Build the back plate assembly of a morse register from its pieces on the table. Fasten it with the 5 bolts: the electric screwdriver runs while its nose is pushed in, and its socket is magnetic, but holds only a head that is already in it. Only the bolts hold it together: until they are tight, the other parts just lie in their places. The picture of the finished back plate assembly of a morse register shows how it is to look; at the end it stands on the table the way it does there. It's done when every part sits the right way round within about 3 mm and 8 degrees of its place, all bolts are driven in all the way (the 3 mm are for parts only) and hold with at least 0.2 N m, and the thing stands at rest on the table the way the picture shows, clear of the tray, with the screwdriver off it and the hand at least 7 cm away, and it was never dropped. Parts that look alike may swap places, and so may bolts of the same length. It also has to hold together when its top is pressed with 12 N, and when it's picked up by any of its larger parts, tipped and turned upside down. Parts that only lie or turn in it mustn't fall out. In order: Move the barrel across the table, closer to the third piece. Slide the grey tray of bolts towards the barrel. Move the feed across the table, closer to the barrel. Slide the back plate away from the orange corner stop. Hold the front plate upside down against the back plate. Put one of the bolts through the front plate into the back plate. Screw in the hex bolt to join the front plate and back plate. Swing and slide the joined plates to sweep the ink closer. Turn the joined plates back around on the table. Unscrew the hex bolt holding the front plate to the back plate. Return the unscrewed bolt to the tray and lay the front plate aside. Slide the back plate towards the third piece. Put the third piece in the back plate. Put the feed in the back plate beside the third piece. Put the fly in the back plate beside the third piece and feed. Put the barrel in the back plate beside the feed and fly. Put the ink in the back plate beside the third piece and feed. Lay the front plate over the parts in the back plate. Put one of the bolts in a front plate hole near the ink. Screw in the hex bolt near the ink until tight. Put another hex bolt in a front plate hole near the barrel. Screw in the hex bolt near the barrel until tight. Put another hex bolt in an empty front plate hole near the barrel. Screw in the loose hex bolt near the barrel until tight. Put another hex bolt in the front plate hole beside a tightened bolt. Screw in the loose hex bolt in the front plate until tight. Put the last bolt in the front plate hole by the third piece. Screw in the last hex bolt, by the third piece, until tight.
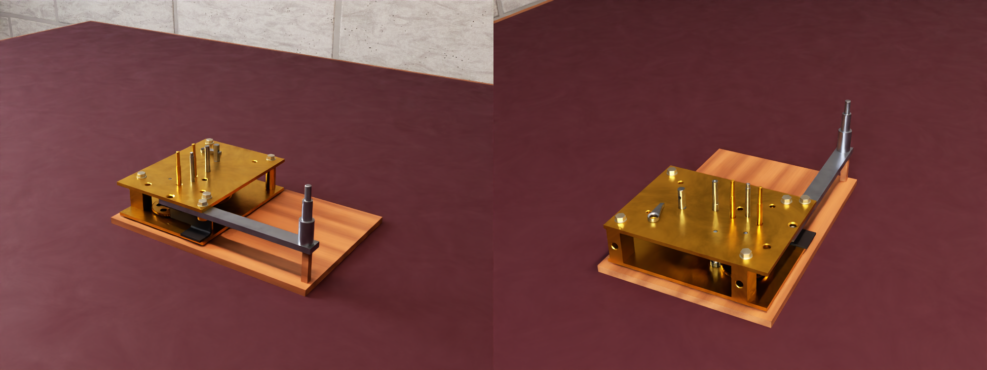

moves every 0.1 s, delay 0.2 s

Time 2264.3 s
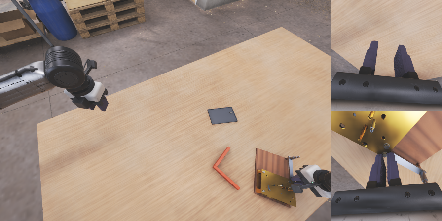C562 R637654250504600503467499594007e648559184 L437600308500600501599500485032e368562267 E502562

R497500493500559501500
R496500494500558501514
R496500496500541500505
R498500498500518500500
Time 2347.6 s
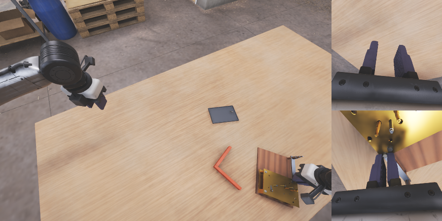C562 R636651251504600502427502568007e648547194 L437597308500600501599500485032e368561267 E502562

hold
hold
hold
hold
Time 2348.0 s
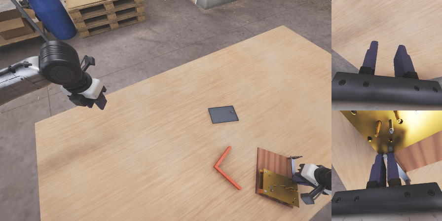C562 R636651251504600502427502568007e648547194 L437597308500600501599500485032e368561267 E502562

hold
hold
hold
hold
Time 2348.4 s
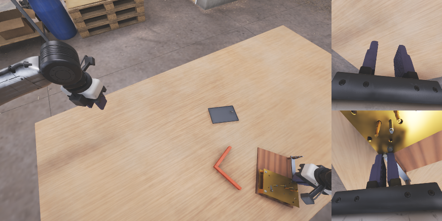C562 R636651251504600502427502568007e648547194 L437597308500600501599500485032e368561267 E502562

hold
hold
hold
hold
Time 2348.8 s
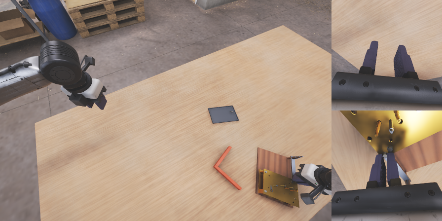C562 R636651251504600502427502568007e648547194 L437597308500600501599500485032e368561267 E502562

hold
hold
hold
hold
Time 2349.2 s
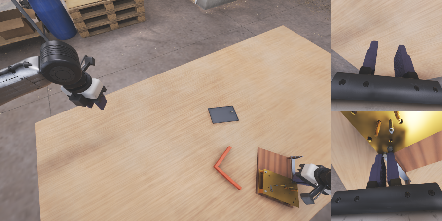C562 R636651251504600502427502568007e648547194 L437597308500600501599500485032e368561267 E502562

hold
hold
hold
hold
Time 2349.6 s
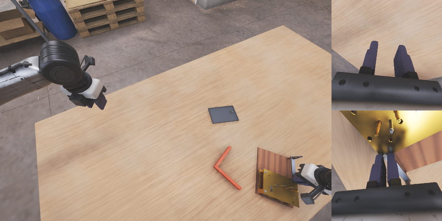C562 R636651251504600502427502568007e648547194 L437597308500600501599500485032e368561267 E502562

hold
hold
hold
R500503500
